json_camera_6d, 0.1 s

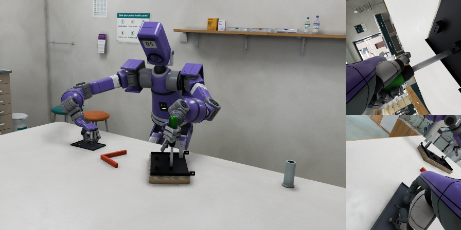R -412 144 1735, 1 98 20, 93 6 -36, 4, tips 18 33 107, 18 61 108, 6 44 74, -10 40 66. L 27 106 1311, 48 52 -70, 87 -16 47, 0, tips 65 -95 79, 21 -30 72, 5 -28 60, -11 -25 55. Base. Camera 1324, 4 -97 -23
{"right": {"position": [-0.412, 0.144, 1.735], "rotation": [0.367, -0.194, 0.910, 0.930, 0.064, -0.362], "gripper": 0.004, "thumb": [0.018, 0.033, 0.107], "index": [0.018, 0.061, 0.108], "middle": [0.006, 0.044, 0.074], "ring": [-0.010, 0.040, 0.066]}, "left": {"position": [0.027, 0.106, 1.311], "rotation": [-0.131, 0.837, 0.531, 0.865, -0.164, 0.473], "gripper": 0.000, "thumb": [0.065, -0.095, 0.079], "index": [0.021, -0.030, 0.072], "middle": [0.005, -0.028, 0.060], "ring": [-0.011, -0.025, 0.055]}, "base": [0.000, 0.000, 0.000]}

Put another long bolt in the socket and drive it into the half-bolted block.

{"right": {"position": [-0.413, 0.153, 1.738], "rotation": [0.366, -0.195, 0.910, 0.930, 0.064, -0.361], "gripper": 0.004, "thumb": [0.018, 0.034, 0.107], "index": [0.018, 0.061, 0.108], "middle": [0.006, 0.044, 0.074], "ring": [-0.010, 0.040, 0.066]}, "left": {"position": [0.027, 0.110, 1.311], "rotation": [-0.128, 0.838, 0.531, 0.865, -0.168, 0.473], "gripper": 0.000, "thumb": [0.065, -0.095, 0.080], "index": [0.022, -0.031, 0.066], "middle": [0.005, -0.032, 0.059], "ring": [-0.011, -0.029, 0.051]}, "base": [0.000, 0.000, 0.000]}
